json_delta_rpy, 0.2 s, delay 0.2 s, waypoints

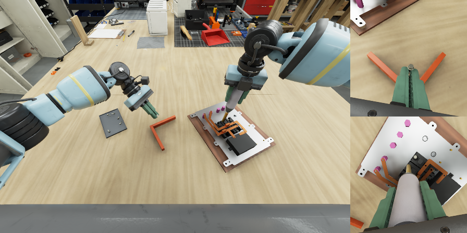R 549 -220 175, 0 0 -100, -26 -96 0, 36. L 544 86 87, -36 -60 -72, -87 50 1, 3. Base. Head 0 52. Camera 196 0 522, 61 0 -79, 0 -100 0

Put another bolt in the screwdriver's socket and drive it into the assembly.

{"right": {"position": {"x": 0.0, "y": 0.0, "z": -6.0}, "rotation": {"roll": -0.1, "pitch": 0.0, "yaw": 0.5}, "grip": 0.18}, "left": {"position": {"x": -16.1, "y": -76.0, "z": 14.0}, "rotation": {"roll": -13.1, "pitch": 6.3, "yaw": -0.8}, "grip": 0.00}, "base": {"forward": 0.1, "left": -0.2, "turn_left": 0.0}}
